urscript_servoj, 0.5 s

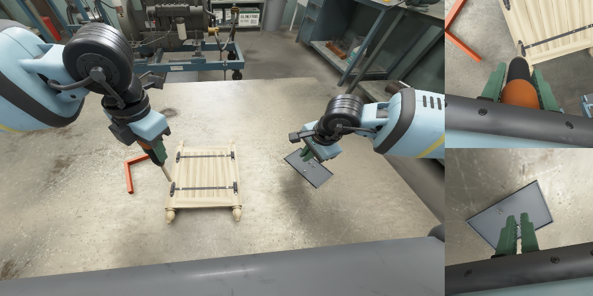R joints 118 61 -102 114 -104 77 -48, 487 -315 824, 13 -6 -99, 96 24 11, 8. L joints 123 36 -81 115 -83 99 44, 440 134 965, 0 1 -100, -58 -81 0, 37. Torso joints 374. Base. Head -5 52. Camera 201 -6 1269, 61 -5 -79, -9 -100 0
servoj([2.0646, 1.0601, -1.7810, 1.9876, -1.8165, 1.3358, -0.8404]) # right
rq_move(237) # right
servoj([2.1386, 0.6356, -1.4200, 2.0060, -1.4495, 1.7198, 0.7599]) # left
rq_move(168) # left
set_torso([0.374])
set_base([0.000, 0.000, 0.0000])
set_head([-0.0869, 0.9062])

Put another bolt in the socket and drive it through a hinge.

servoj([2.0587, 1.0412, -1.8287, 1.8757, -1.8884, 1.4382, -1.0176]) # right
rq_move(235) # right
servoj([2.1400, 0.6353, -1.4190, 2.0062, -1.4480, 1.7212, 0.7605]) # left
rq_move(255) # left
